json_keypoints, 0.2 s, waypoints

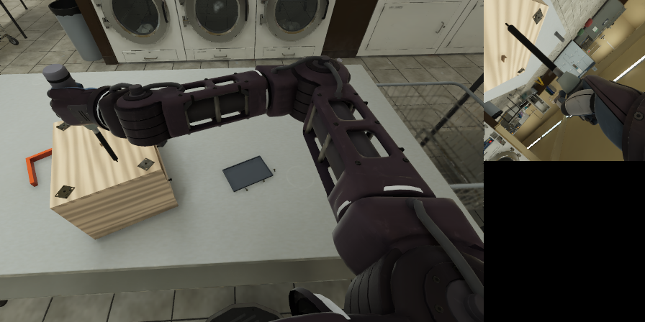R 569 71 394, 100 -1 -8, 0 99 -14, 0, tips 29 53 86, 16 30 59, 5 29 59, -8 25 55, -18 25 53. Base. Head -26 51. Camera 121 -35 643, 56 -27 -78, -44 -90 0
{"arm": {"points": [449.1, 71.9, 404.2, 568.8, 61.1, 395.3, 568.7, 80.9, 392.6], "thumb": [29.5, 53.3, 86.1], "index": [16.4, 30.0, 58.8], "middle": [4.6, 28.7, 58.6], "ring": [-7.7, 25.5, 54.9], "little": [-17.7, 24.8, 53.3]}, "base": [0.0, 0.0, 0.000], "head": [-0.450, 0.897]}

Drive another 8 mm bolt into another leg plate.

{"arm": {"points": [448.0, 72.0, 405.5, 567.6, 61.2, 396.2, 567.5, 81.0, 393.5], "thumb": [28.4, 55.6, 85.2], "index": [16.8, 39.0, 45.8], "middle": [3.9, 37.7, 49.7], "ring": [-9.1, 35.5, 45.9], "little": [-17.2, 33.7, 39.3]}, "base": [-20.9, 18.9, -0.084], "head": [-0.448, 0.897]}
